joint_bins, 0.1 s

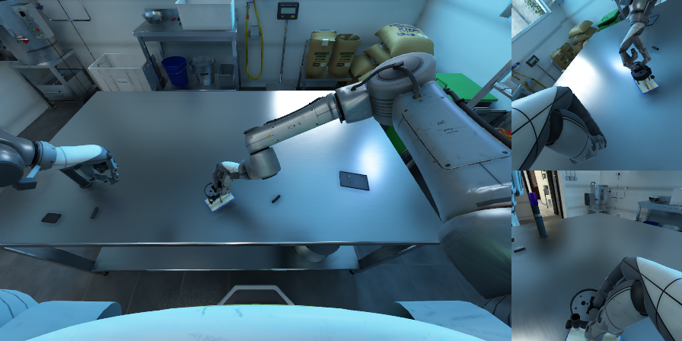R joints 87 28 -105 98 -143 18 -73, 493 139 85, -31 45 -84, 83 55 -1, 0, tips 18 41 122, 20 61 123, 7 49 68, -11 46 60. L joints 94 111 -122 135 86 -23 -3, 452 425 203, 0 0 -100, -77 64 0, 0, tips 18 -47 132, 18 -54 135, 7 -49 67, -11 -47 60. Torso joints 731. Base. Head 0 52. Camera 130 3 663, 61 0 -79, 0 -100 0

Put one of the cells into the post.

128 128 128 128 128 128 128 0 128 127 128 128 129 128 128 128 128 128 128 128 128 128 128 128 128 128 128 0 128 128 128 128 128 128 128 128 128 128 128 128 128 128 128 128 128 128
